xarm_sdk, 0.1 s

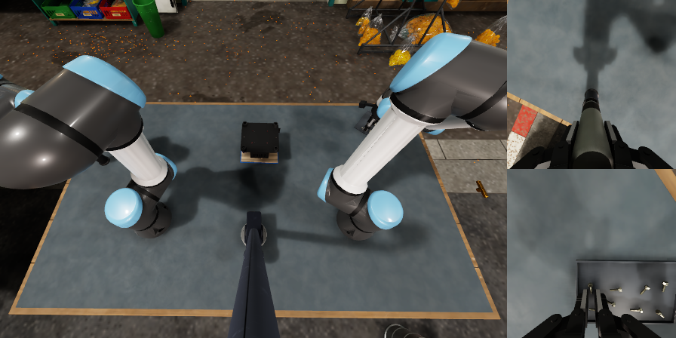R 525 -567 31, 0 0 -100, 76 -65 0, 9. L 330 714 191, 2 1 -100, -88 -47 -2, 36. Camera -99 0 842, 43 0 -90, 1 -100 0
right.set_servo_cartesian([524.7, -567.5, 31.1, -179.9, 0.1, 49.8])
right.set_gripper_position(88)
left.set_servo_cartesian([330.0, 713.7, 191.5, -178.9, -0.3, -62.1])
left.set_gripper_position(359)

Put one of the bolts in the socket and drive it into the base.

right.set_servo_cartesian([523.8, -567.6, 30.5, -180.0, 0.1, 49.8])
right.set_gripper_position(94)
left.set_servo_cartesian([329.5, 713.5, 190.5, -179.1, -0.1, -62.1])
left.set_gripper_position(264)
